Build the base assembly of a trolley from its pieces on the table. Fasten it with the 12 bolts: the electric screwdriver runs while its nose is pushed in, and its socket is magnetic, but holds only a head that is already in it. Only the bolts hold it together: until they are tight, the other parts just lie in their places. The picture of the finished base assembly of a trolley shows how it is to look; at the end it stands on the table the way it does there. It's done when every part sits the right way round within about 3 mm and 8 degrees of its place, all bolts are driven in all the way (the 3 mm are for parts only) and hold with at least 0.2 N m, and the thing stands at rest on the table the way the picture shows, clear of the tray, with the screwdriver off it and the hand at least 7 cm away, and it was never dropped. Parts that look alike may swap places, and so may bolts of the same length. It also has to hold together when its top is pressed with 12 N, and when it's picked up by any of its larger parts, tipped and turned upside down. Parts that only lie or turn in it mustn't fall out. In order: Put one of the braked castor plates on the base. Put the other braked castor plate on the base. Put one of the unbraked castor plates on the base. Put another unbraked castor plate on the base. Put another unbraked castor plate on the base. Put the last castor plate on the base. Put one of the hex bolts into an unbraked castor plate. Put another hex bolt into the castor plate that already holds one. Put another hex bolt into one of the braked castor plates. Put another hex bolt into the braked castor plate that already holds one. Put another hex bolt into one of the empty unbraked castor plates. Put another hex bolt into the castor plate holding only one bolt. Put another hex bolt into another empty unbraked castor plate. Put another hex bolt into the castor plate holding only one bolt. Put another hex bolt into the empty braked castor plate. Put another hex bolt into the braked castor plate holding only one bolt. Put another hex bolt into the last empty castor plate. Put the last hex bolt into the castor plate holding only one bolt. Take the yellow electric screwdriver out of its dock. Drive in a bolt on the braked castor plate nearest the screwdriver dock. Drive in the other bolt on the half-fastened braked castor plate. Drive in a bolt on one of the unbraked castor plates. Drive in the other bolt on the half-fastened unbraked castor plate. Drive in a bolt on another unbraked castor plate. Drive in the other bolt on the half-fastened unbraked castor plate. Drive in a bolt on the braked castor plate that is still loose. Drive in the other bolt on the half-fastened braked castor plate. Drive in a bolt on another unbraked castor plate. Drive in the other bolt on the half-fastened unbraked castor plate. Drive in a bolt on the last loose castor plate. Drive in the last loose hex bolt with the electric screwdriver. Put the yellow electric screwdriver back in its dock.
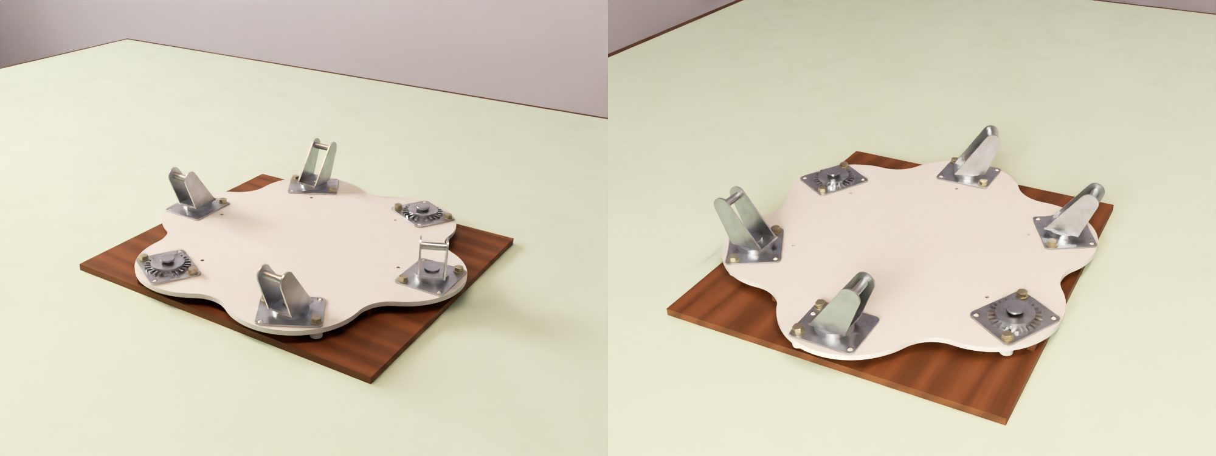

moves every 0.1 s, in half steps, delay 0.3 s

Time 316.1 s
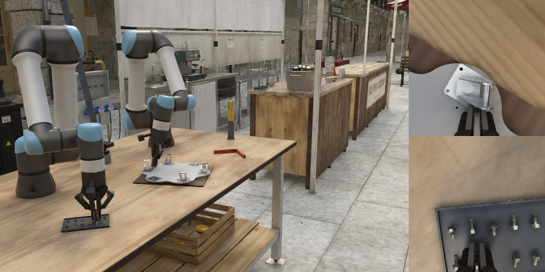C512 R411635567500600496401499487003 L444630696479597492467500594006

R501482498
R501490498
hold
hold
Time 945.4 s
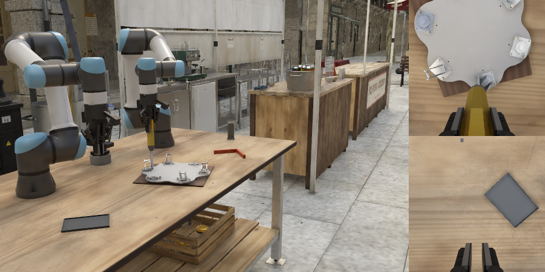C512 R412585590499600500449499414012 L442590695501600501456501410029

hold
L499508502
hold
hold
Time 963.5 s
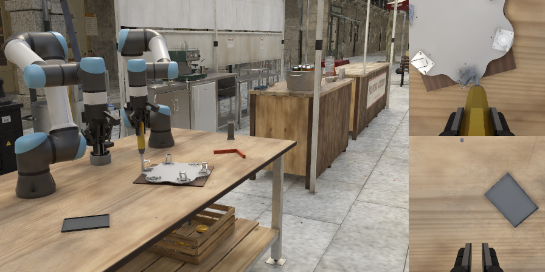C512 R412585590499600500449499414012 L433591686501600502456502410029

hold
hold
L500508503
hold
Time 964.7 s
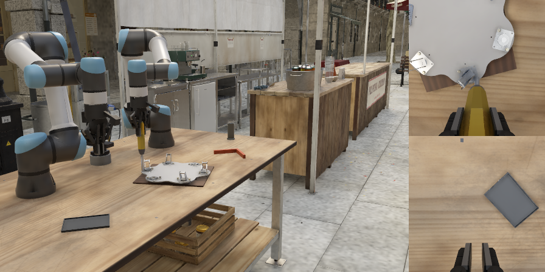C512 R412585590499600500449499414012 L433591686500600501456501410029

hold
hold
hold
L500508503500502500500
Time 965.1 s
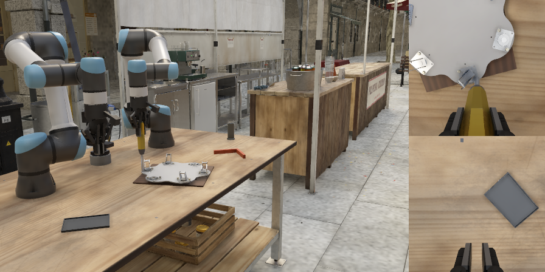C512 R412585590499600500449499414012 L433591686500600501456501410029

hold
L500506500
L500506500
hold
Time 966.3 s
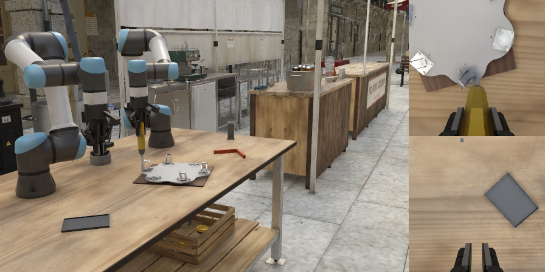C512 R412585590499600500449499414012 L433591686500600501455501411029

L498466496
L502446488
L508444475
L515452457
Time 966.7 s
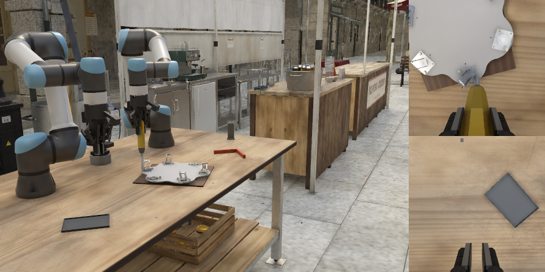C512 R412585590499600500449499414012 L433589686500600501455501411029

L521466437
L528480422
L531492419
L527502434
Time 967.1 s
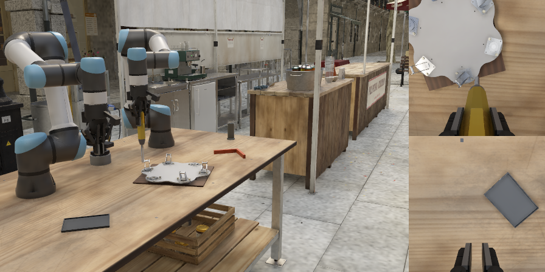C512 R412585590499600500449499414012 L435578679501600501455501411029

L518508453
L510510475
L506508489
hold
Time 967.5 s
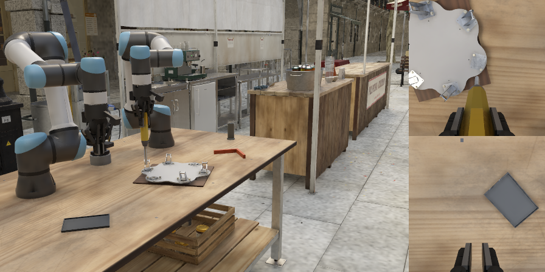C512 R412585590499600499449499414012 L440577663500600502455502411029

hold
hold
hold
hold
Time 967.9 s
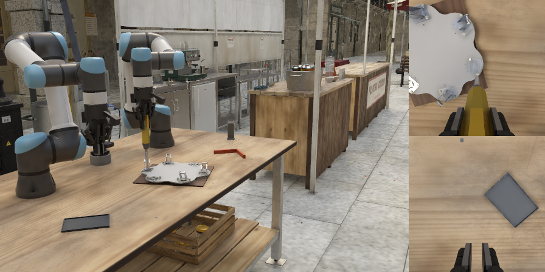C512 R412585590499600500449499414012 L442579660500600501455501411029

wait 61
L500502500
L500510500
L498522499
L498532499
L498536499
L498528499
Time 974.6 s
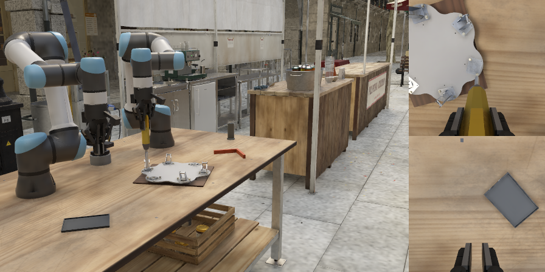C512 R412585590499600500449499414012 L442580660500600501455501411029

L498520499
L500514500
L502510501
L502508501
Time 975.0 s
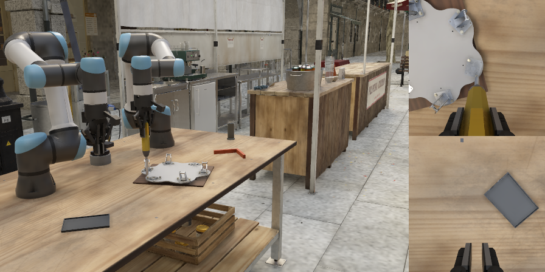C512 R412585590499600500449499414012 L441587660500600501455501411029

L502512501
L502514501
L500514503
L499512502
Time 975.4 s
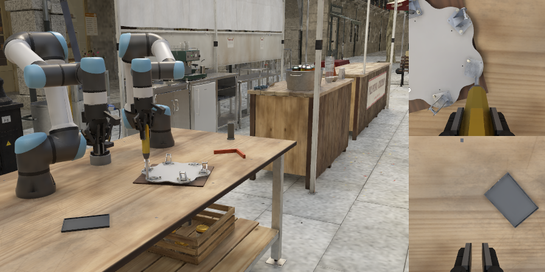C512 R412585590499600500449499414012 L441589660500600501455501411029

hold
L500512500
hold
L500510500
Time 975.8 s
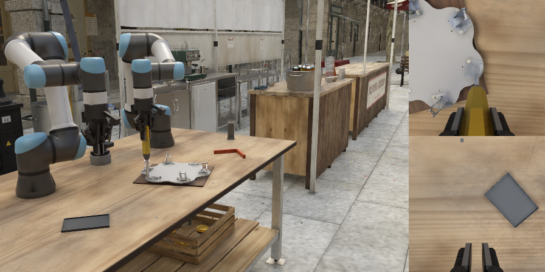C512 R412585590499600500449499414012 L441590660501600501455501411029

hold
hold
hold
hold
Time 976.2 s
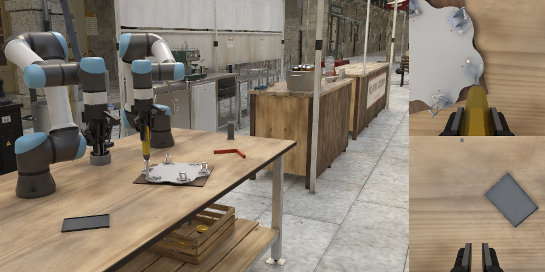C512 R412585590499600500449499414012 L441590660501600501455502411029

hold
L502510501
hold
hold
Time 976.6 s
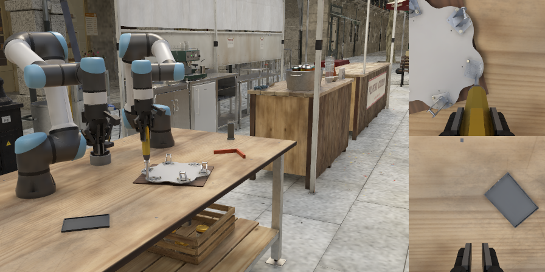C512 R412585590499600500449499414012 L441591660501600502455502411029

hold
hold
L500510500
hold
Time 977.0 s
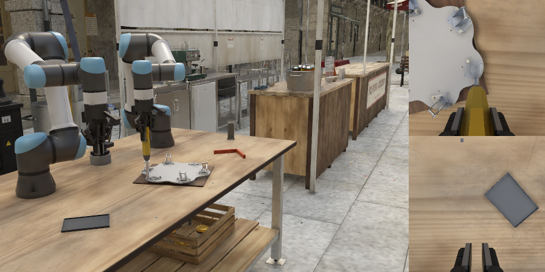C512 R412585590499600500449499414012 L442591660500600501455501411029

hold
hold
hold
hold
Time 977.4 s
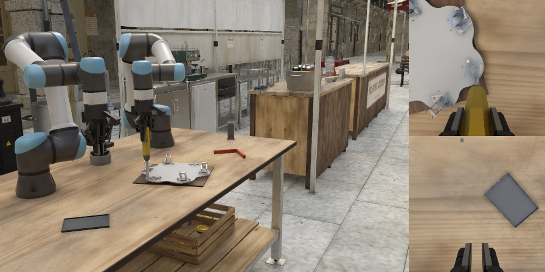C512 R412585590499600500449499414012 L442591660500600502455502411029

hold
hold
hold
hold
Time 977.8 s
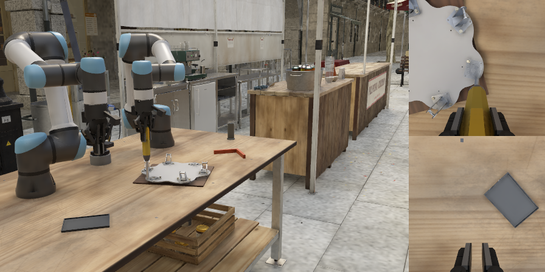C512 R412585590499600500449499414012 L442591660500600502455502411029

hold
hold
hold
hold
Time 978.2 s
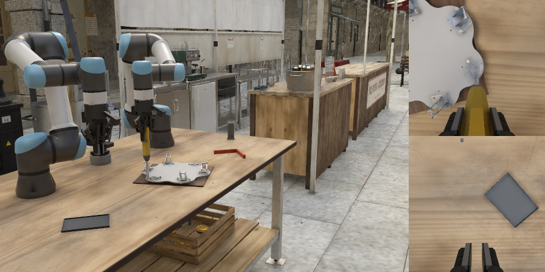C512 R412585590499600500449499414012 L442591660500600502455502411029

hold
hold
hold
hold
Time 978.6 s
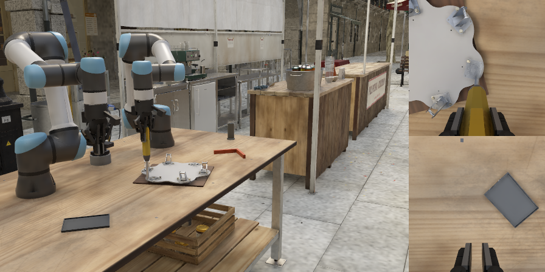C512 R412585590499600500449499414012 L442591660500600502456501410029

hold
hold
hold
hold
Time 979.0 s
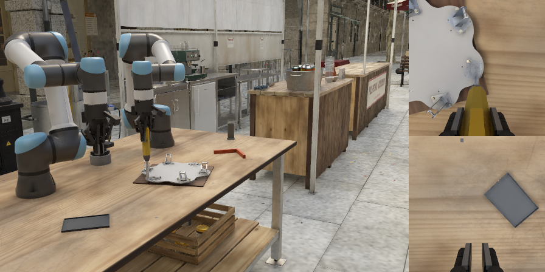C512 R412585590499600500449499414012 L442591660500600502455502411029

hold
hold
hold
hold
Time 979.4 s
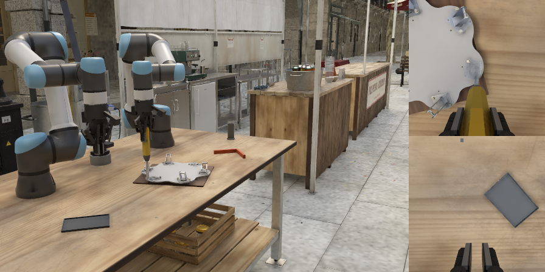C512 R412585590499600500449499414012 L442591660500600502455502411029

L500502500
L500498500
L500492500
L502482501
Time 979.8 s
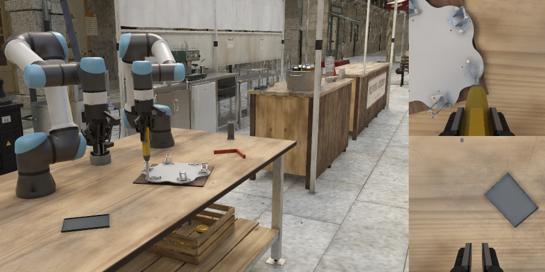C512 R412585590499600500449499414012 L442591660500600502455502411029

L506462499
L514448499
L528448497
L541456498
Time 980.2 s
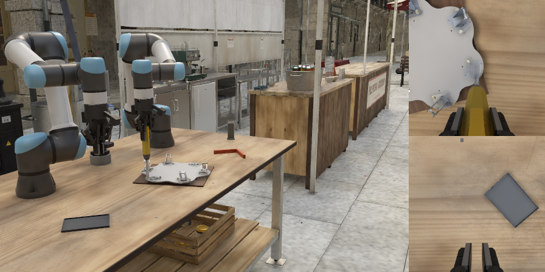C512 R412585590499600500449499414012 L442589660500600501455501411029

L545474499
L540492499
L527502499
L516506500
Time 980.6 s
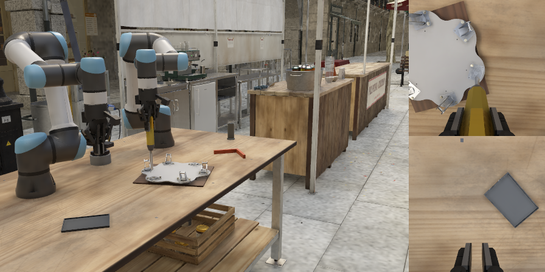C512 R412585590499600500449499414012 L448579660500600501455501411029

L506504499
hold
hold
hold
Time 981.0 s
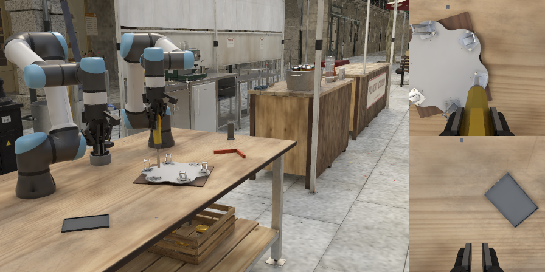C512 R412585590499600500449499414012 L454579659500600501455501411029

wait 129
L502500501
L503508505
L505518509
L508528512
L510532513
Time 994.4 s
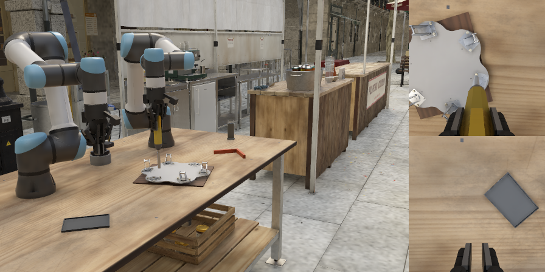C512 R412585590499600500449499414012 L454579659500600501455501411029

L507528511
L505522507
L502514501
L500508500
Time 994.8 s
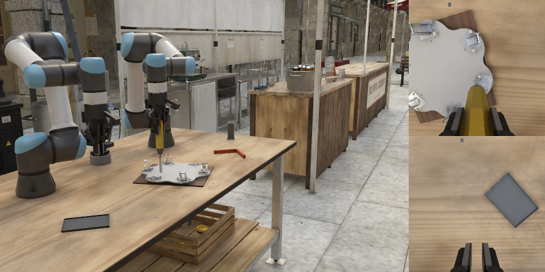C512 R412585590500600500449499414012 L456585662500600501455501411029

L498502499
hold
L497498497
L498498496
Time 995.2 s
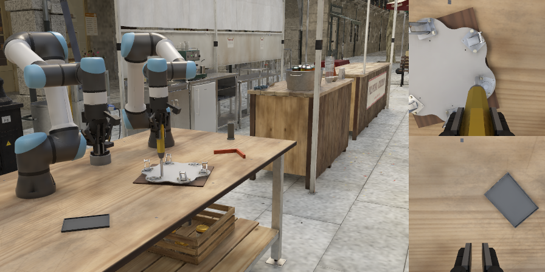C512 R412585590499600500449499414012 L456589663500600501455501411029

L498498496
L498498496
L498498496
L498498496
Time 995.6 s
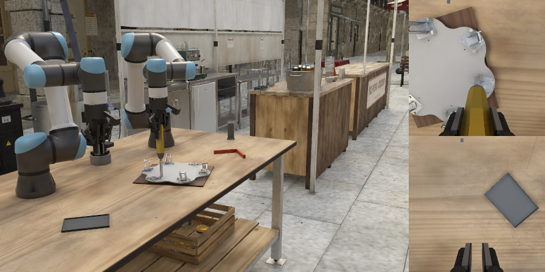C512 R412585590499600500449499414012 L456590662500600501455501411029

hold
hold
L502498501
L502494501
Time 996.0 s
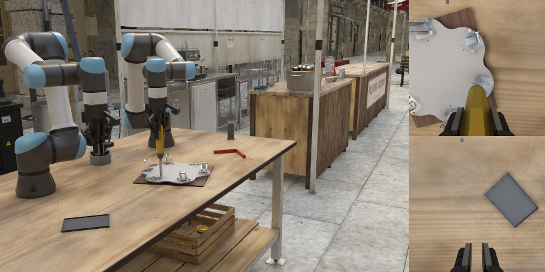C512 R412585590499600500449499414012 L456589661501600502455502411029

L500488503
L500478503
L498464496
L495458491
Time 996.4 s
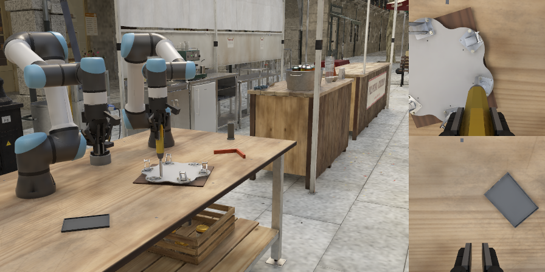C512 R412585590499600500449499414012 L456589661500600501455501411029

L493462489
L495472491
hold
L498494499
